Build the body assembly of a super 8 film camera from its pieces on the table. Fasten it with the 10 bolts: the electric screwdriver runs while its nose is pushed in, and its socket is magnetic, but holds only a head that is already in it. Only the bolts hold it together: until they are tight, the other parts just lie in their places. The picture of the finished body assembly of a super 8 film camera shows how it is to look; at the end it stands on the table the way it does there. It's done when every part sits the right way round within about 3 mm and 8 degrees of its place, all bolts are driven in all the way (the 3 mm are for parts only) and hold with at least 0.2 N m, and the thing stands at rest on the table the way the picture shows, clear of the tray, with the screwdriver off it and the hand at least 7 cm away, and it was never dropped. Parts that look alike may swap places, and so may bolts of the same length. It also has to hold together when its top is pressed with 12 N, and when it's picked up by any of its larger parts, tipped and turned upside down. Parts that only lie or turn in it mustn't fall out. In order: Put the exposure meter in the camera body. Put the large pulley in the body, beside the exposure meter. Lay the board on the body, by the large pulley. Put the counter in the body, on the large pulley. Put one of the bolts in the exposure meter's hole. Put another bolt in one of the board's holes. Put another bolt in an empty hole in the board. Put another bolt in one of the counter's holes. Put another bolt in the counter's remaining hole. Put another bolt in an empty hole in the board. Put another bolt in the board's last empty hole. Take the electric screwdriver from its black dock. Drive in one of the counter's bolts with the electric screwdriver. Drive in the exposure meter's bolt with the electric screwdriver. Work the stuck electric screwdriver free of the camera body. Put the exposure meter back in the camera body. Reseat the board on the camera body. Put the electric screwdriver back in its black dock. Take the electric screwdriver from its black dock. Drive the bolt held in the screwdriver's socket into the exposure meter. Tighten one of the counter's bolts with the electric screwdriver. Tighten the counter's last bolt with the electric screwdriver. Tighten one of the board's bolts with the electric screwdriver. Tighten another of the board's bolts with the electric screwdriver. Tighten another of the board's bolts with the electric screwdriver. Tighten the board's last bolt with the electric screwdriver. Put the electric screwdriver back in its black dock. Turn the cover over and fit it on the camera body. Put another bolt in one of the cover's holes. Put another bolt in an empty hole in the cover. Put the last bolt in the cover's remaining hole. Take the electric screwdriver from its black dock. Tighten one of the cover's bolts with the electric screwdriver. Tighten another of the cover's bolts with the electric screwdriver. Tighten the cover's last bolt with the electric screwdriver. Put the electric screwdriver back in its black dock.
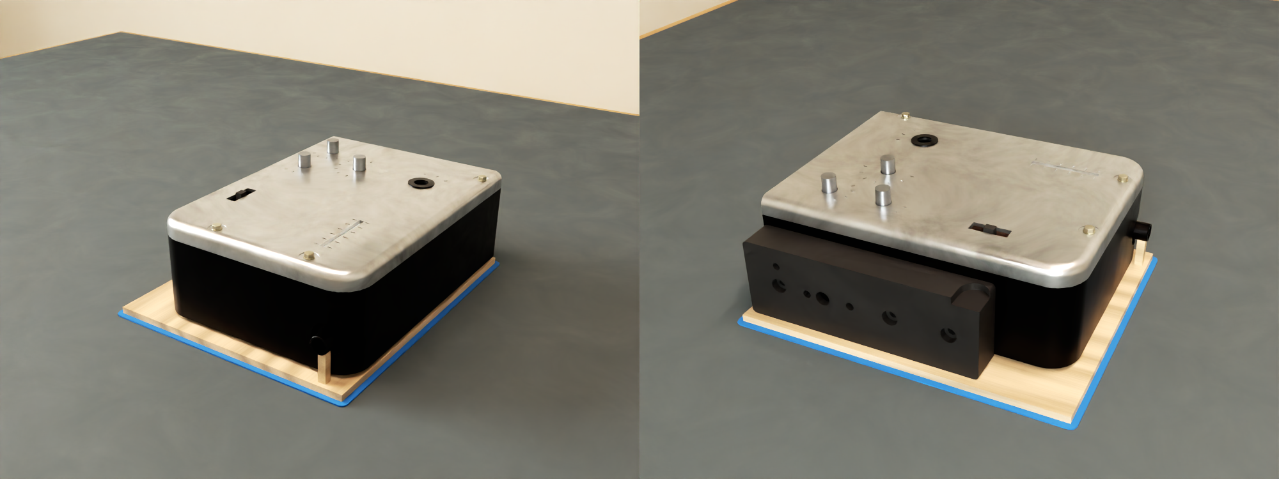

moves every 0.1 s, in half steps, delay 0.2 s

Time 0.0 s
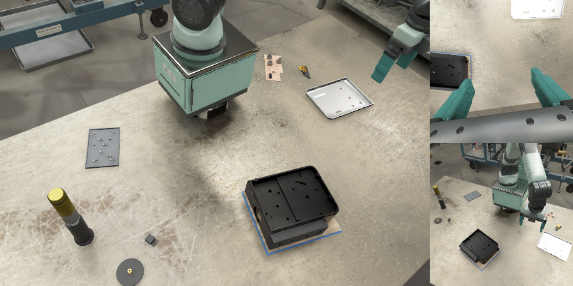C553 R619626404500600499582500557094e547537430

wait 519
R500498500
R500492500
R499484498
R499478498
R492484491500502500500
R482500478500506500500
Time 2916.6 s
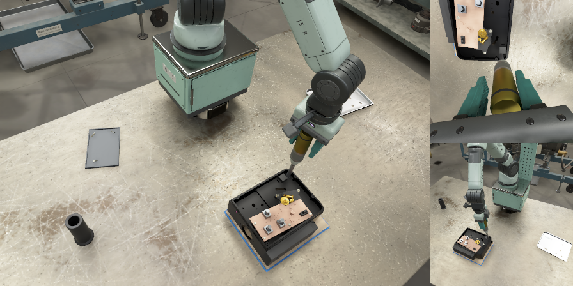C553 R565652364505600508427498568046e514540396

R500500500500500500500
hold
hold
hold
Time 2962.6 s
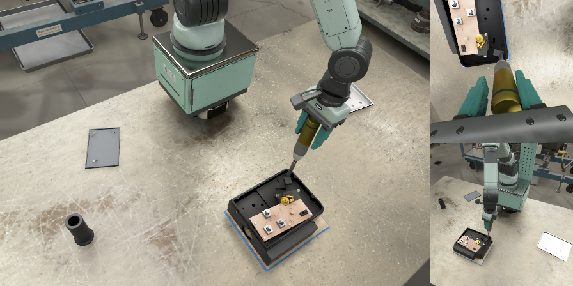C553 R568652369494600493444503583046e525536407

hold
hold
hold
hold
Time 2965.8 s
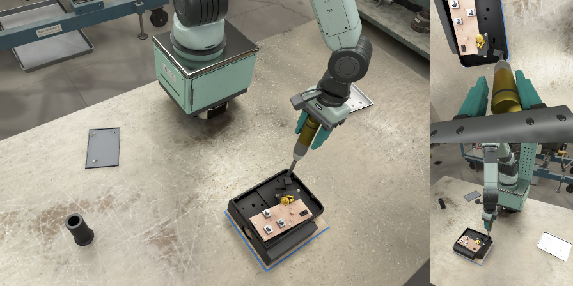C553 R568652369494600493444503583046e525536407

hold
hold
hold
hold
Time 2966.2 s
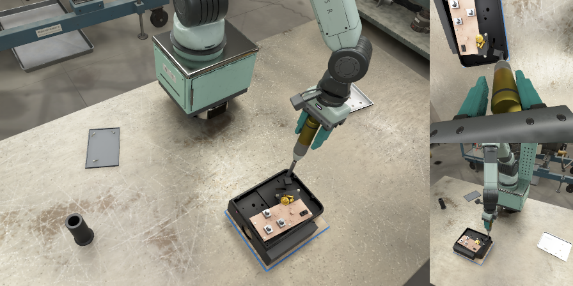C553 R568652369494600493444503583046e525536407

hold
hold
hold
hold
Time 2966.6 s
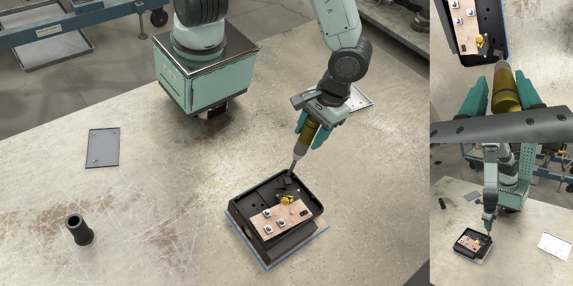C553 R568652369494600493444503583046e525536407

hold
hold
hold
hold
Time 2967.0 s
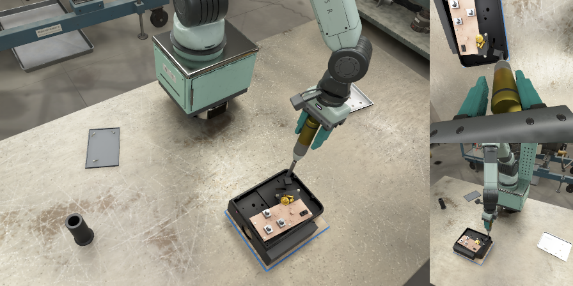C553 R568652369494600493444503583046e525536407

hold
hold
hold
hold
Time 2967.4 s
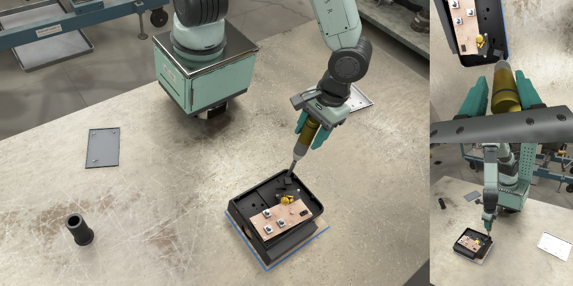C553 R568652369494600493444503583046e525536407

hold
hold
hold
hold
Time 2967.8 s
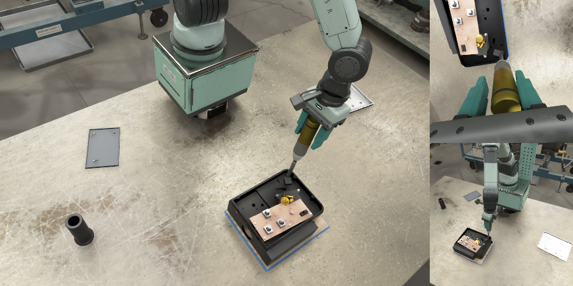C553 R568652369494600493444503583046e525536407

hold
hold
hold
hold
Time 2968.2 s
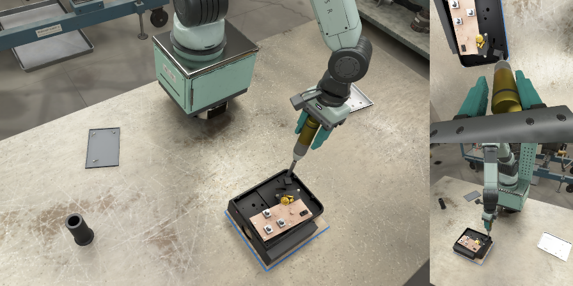C553 R568652369494600493444503583046e525536407

hold
hold
hold
hold
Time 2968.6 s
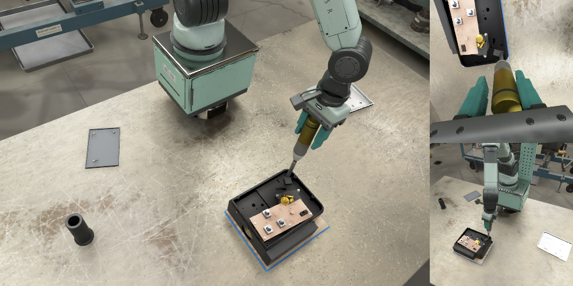C553 R568652369494600493444503583046e525536407

hold
hold
hold
hold
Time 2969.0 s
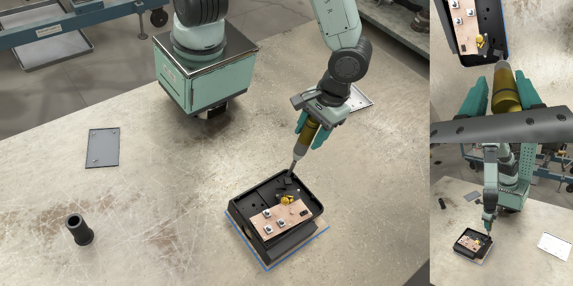C553 R568652369494600493444503583046e525536407

hold
hold
hold
hold
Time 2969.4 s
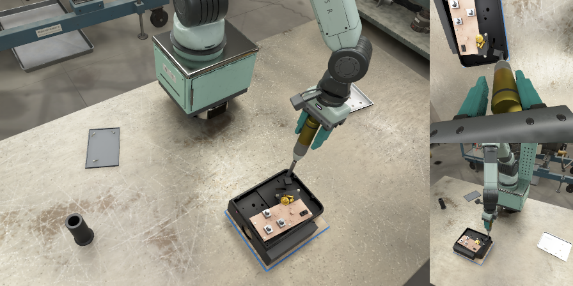C553 R568652369494600493444503583046e525536407

hold
hold
hold
hold
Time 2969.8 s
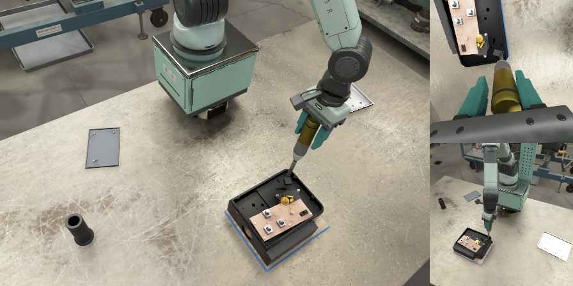C553 R568652369494600493444503583046e525536407

hold
hold
hold
hold
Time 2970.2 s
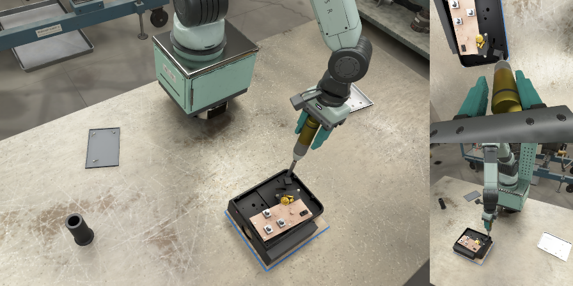C553 R568652369494600493444503583046e525536407

hold
hold
hold
hold
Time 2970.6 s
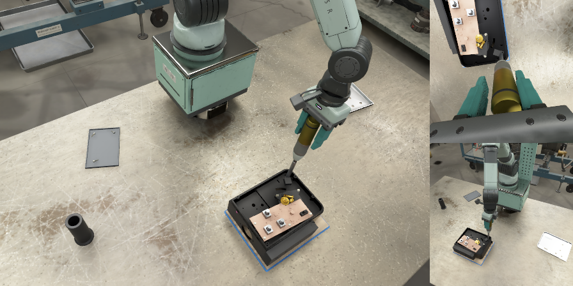C553 R568652369494600493444503583046e525536407

hold
hold
hold
hold
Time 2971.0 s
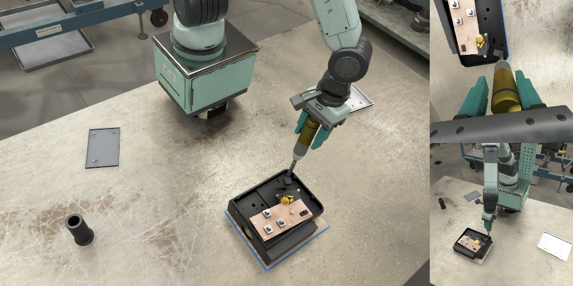C553 R568652369494600493444503583046e525536407

hold
hold
hold
hold
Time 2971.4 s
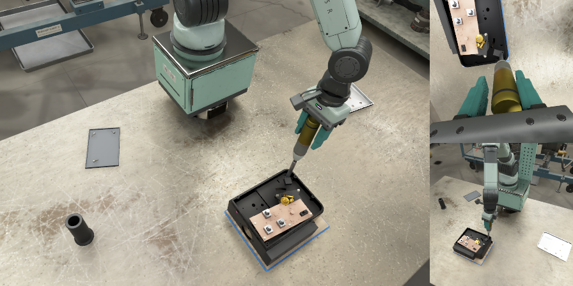C553 R568652369494600493444503583046e525536407

hold
hold
hold
hold
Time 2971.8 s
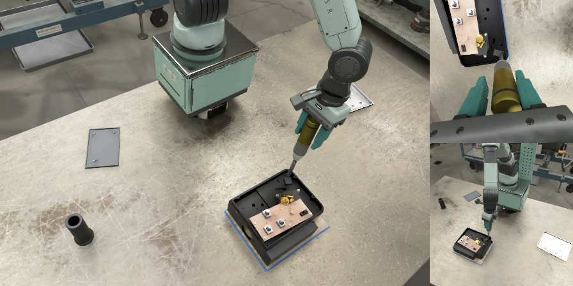C553 R568652369494600493444503583046e525536407

hold
hold
hold
hold
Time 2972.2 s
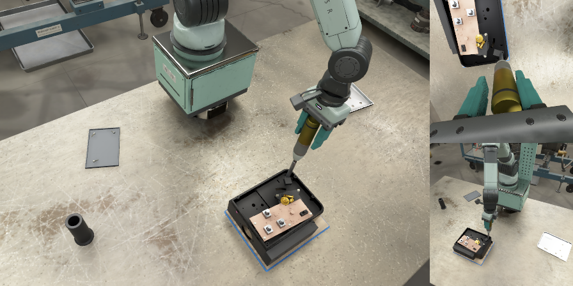C553 R568652369494600493444503583046e525536407

hold
hold
hold
hold
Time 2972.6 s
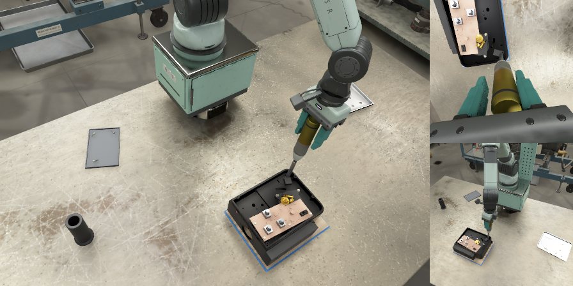C553 R568652369494600493444503583046e525536407

hold
hold
hold
hold
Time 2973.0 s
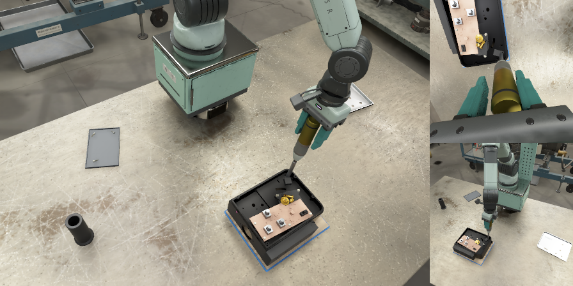C553 R568652369494600493444503583046e525536407

hold
hold
hold
hold
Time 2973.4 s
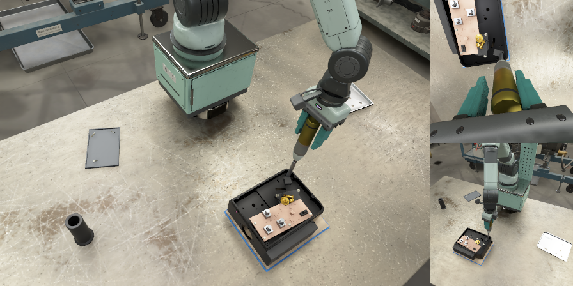C553 R568652369494600493444503583046e525536407

hold
hold
hold
hold
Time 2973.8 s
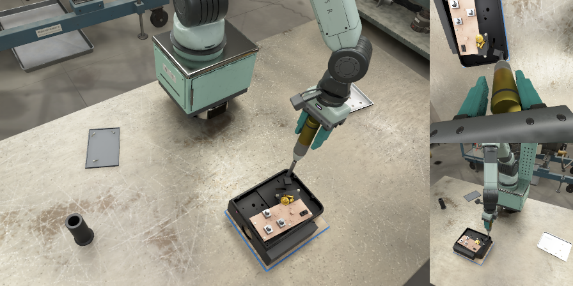C553 R568652369494600493444503583046e525536407

hold
hold
hold
hold
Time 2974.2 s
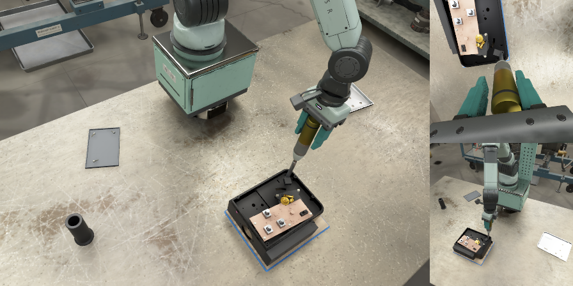C553 R568652369494600493444503583046e525536407

hold
hold
hold
hold
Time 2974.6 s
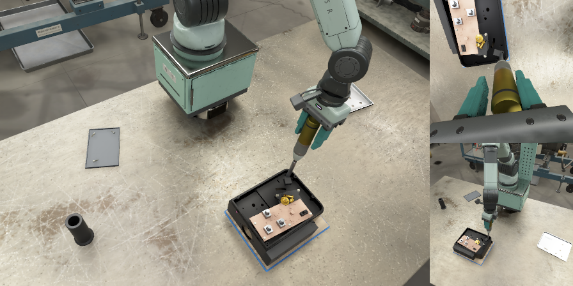C553 R568652369494600493444503583046e525536407

hold
hold
hold
hold
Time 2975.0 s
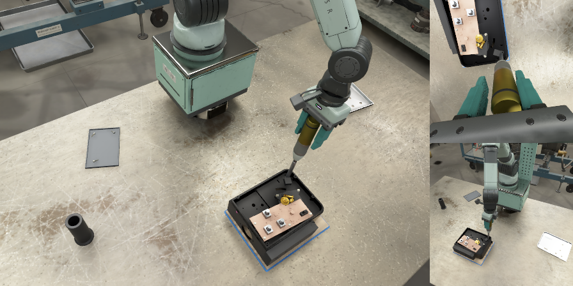C553 R568652369494600493444503583046e525536407

hold
hold
hold
hold
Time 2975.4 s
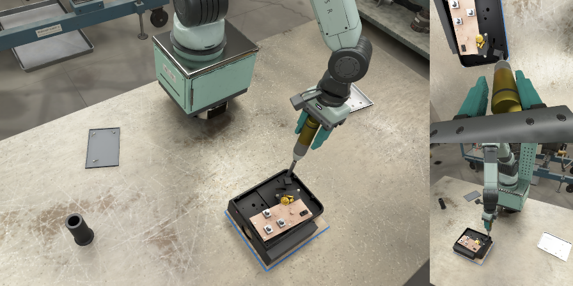C553 R568652369494600493444503583046e525536407

hold
hold
hold
R498500501499500498500
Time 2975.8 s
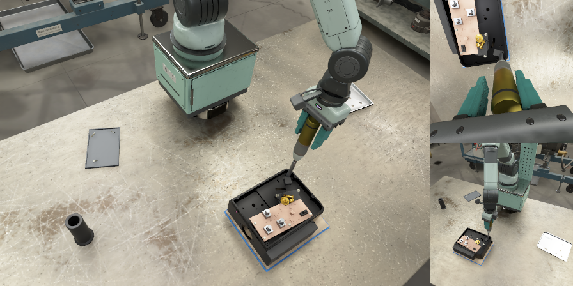C553 R568652369494600493444503583046e525536407

R497500502
R497500502499500498500
hold
R498500501499500498500
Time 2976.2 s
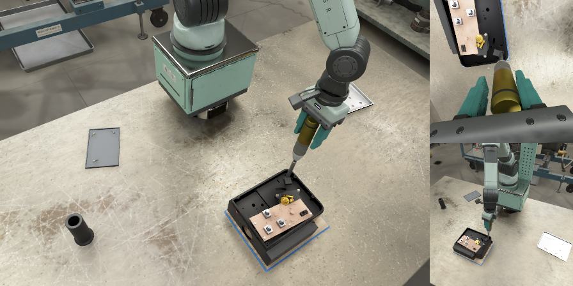C553 R568652370495600492444504583046e525536407

hold
R500500500
hold
hold
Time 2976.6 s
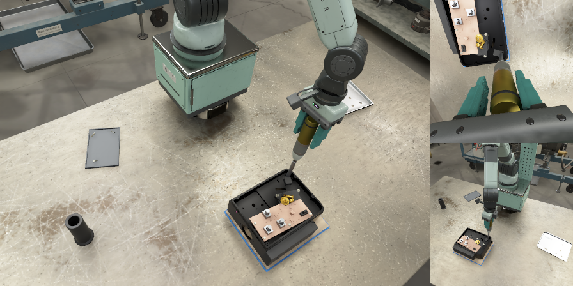C553 R568652370496600492444505583046e524535407

hold
hold
hold
hold
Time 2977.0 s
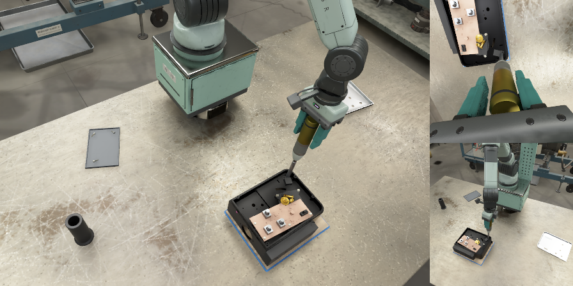C553 R568652370496600492444505583046e524535407

hold
hold
hold
hold
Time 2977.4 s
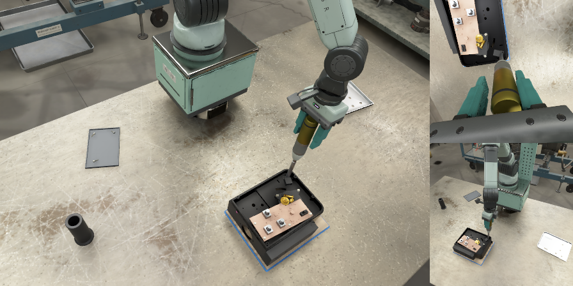C553 R568652370496600492444505583046e524535407

hold
hold
hold
hold
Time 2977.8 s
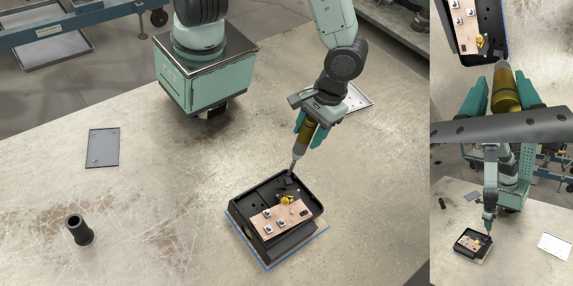C553 R568652370496600492444505583046e524535407

hold
hold
hold
hold
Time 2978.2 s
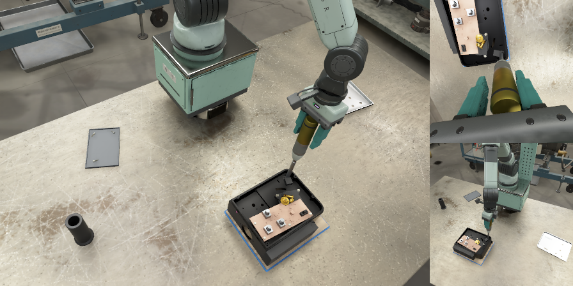C553 R568652370496600492444505583046e524535407

hold
hold
hold
hold
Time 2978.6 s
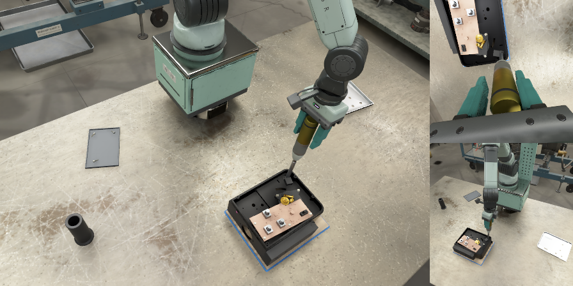C553 R568652370496600492444505583046e524535407

hold
hold
hold
hold
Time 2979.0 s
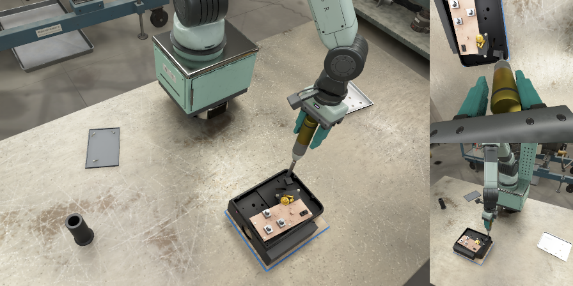C553 R568652370496600492444505583046e524535407

hold
hold
hold
hold
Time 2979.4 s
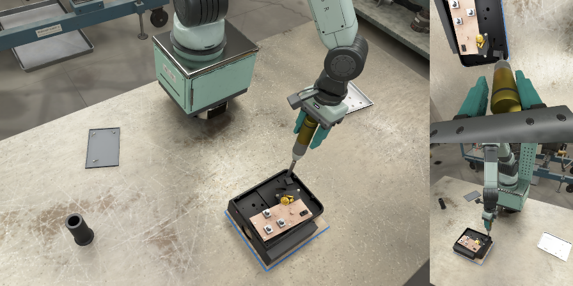C553 R568652370496600492444505583046e524535407

hold
hold
hold
hold
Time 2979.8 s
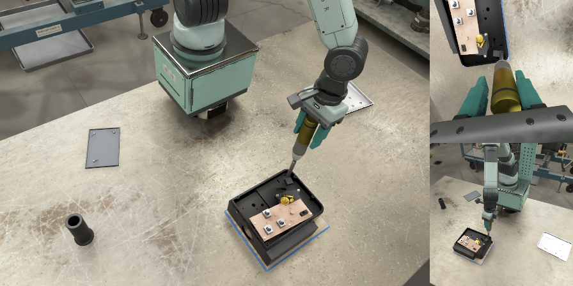C553 R568652370496600492444505583046e524535407

hold
hold
hold
hold
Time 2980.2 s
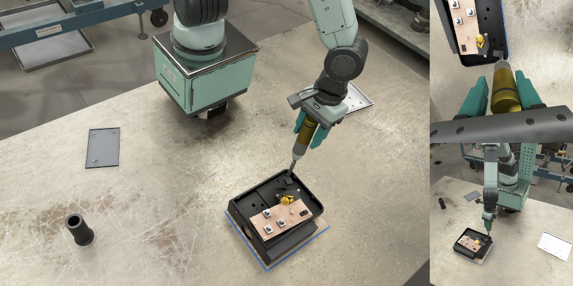C553 R568652370496600492444505583046e524535407

hold
hold
hold
hold
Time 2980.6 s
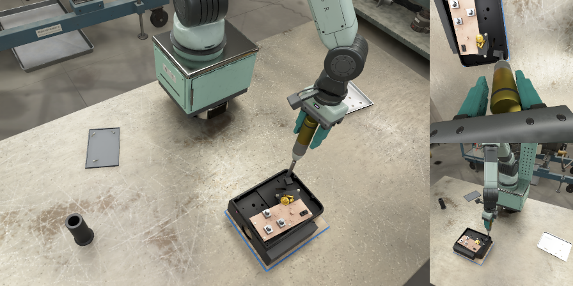C553 R568652370496600492444505583046e524535407

hold
hold
hold
hold
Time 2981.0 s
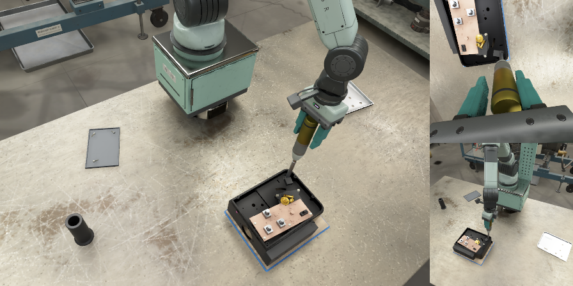C553 R568652370496600492444505583046e524535407

hold
hold
hold
hold
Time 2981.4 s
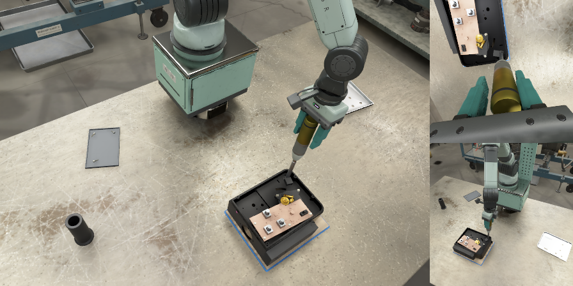C553 R568652370496600492444505583046e524535407

hold
hold
hold
hold
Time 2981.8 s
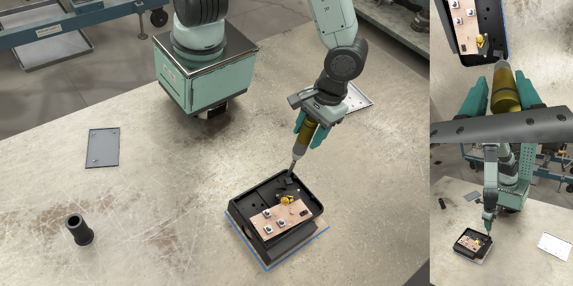C553 R568652370496600492444505583046e524535407

hold
hold
hold
hold
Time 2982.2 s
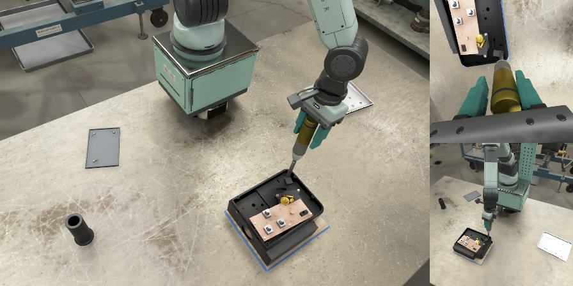C553 R568652370496600492444505583046e524535407

hold
hold
hold
hold
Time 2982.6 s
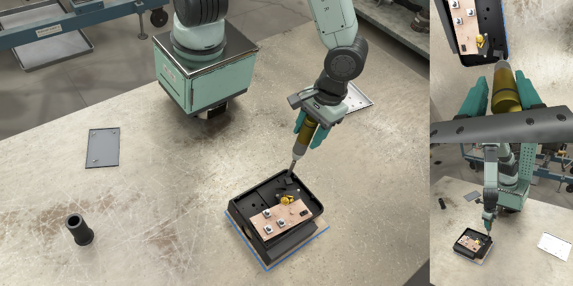C553 R568652370496600492444505583046e524535407

hold
hold
hold
hold
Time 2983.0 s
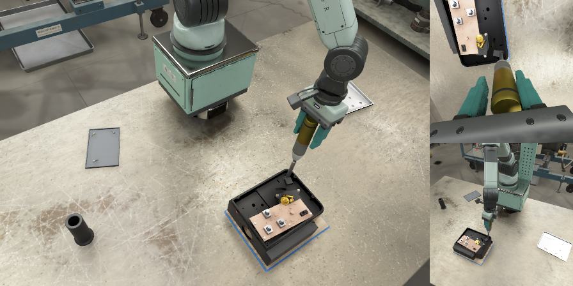C553 R568652370496600492444505583046e524535407

hold
hold
hold
hold
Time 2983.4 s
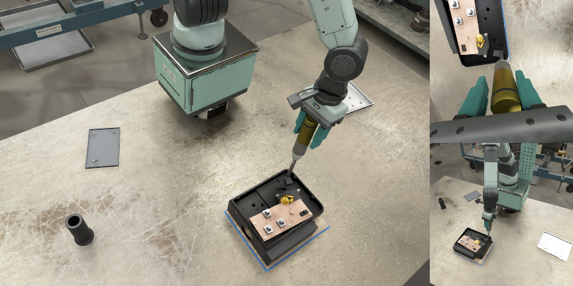C553 R568652370496600492444505583046e524535407

hold
hold
hold
hold
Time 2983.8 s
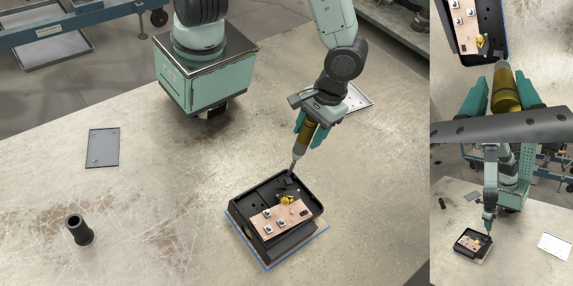C553 R568652370496600492444505583046e524535407

hold
hold
hold
hold
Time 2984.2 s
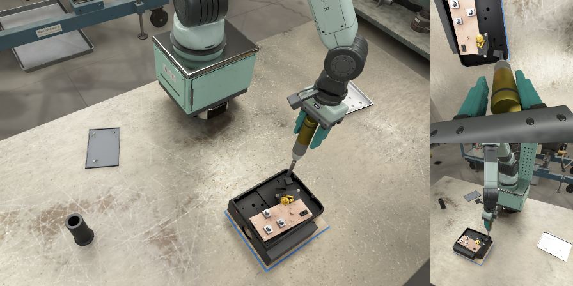C553 R568652370496600492444505583046e524535407

hold
hold
hold
hold
